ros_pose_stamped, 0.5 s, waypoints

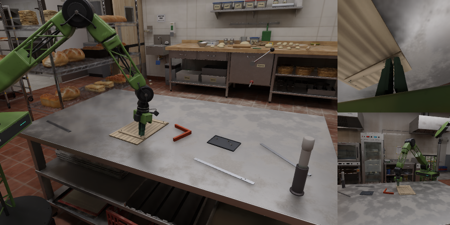R 841 78 19, -12 -10 -99, 64 -77 0, 5. Base. Camera 972 -1020 601, 2 93 -38, 100 -3 -3
pose: {position: {x: 0.8411, y: 0.0780, z: 0.0195}, orientation: {x: 0.936, y: 0.342, z: -0.076, w: 0.027}}
gripper: {position: 0.0052}
base: {forward: 0.0000, left: 0.0000, turn_left: 0.000}

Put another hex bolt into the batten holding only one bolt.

pose: {position: {x: 0.8416, y: 0.0784, z: 0.0166}, orientation: {x: 0.928, y: 0.339, z: -0.146, w: 0.052}}
gripper: {position: 0.0051}
